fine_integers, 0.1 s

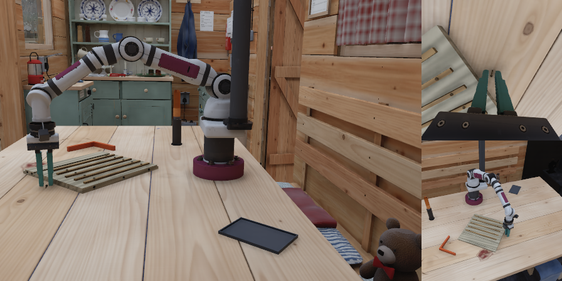R 519 114 779, 0 1 -100, 97 22 0, 13. Camera 188 1221 1149, -13 -97 -22, -99 12 2
51878,11375,77853,-19528,-24511,-187,1299

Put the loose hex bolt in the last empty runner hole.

51893,11278,78449,-19255,-23949,-1017,1599
